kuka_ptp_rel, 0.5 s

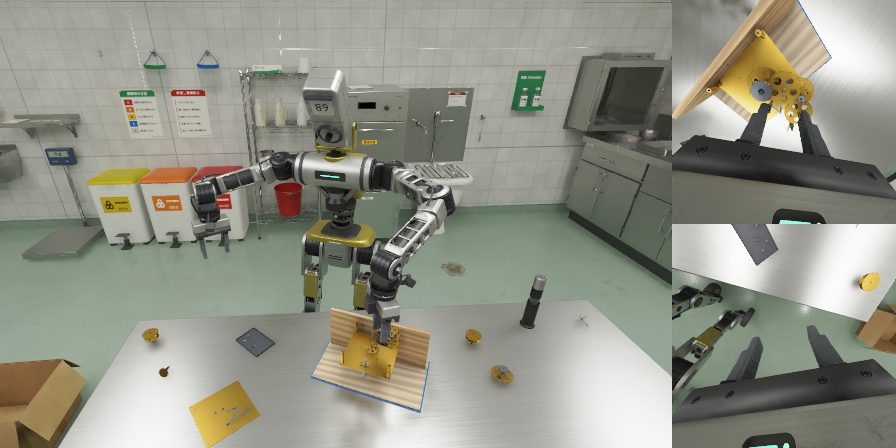R joints 63 58 -53 105 80 -107 -9, 430 -299 1038, -1 0 -100, 77 -64 -1, 63. L joints 97 39 -114 66 103 -73 148, 559 293 970, 2 -1 -100, 84 55 1, 42. Torso joints 478. Base. Camera 1284 409 1650, -85 -28 -44, -31 95 0

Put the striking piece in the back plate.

L: PTP_REL {A1 -1.60, A2 -0.79, A3 0.12, A4 -1.52, A5 -0.10, A6 0.57, A7 -0.59}
L: GRIP(32.3)
